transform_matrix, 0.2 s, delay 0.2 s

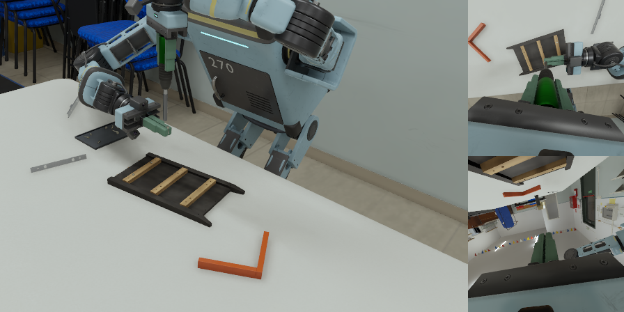R 472 72 909, -1 100 -8, -100 -1 0, 2. L 476 76 1084, 0 0 -100, -34 -94 0, 31. Base. Camera 1222 830 1461, -70 -51 -50, -62 78 8
right matrix: -0.001 -1.000 -0.005 0.472 -0.082 -0.005 0.997 0.072 -0.997 0.002 -0.082 0.909; gripper: 0.002
left matrix: 0.940 -0.341 0.003 0.476 -0.341 -0.940 -0.001 0.076 0.004 0.000 -1.000 1.084; gripper: 0.031
base: 0.000 0.000 0.000

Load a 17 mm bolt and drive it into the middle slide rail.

right gripper: 0.000
left matrix: 0.940 -0.340 0.004 0.476 -0.340 -0.940 -0.001 0.076 0.004 0.000 -1.000 1.081; gripper: 0.000
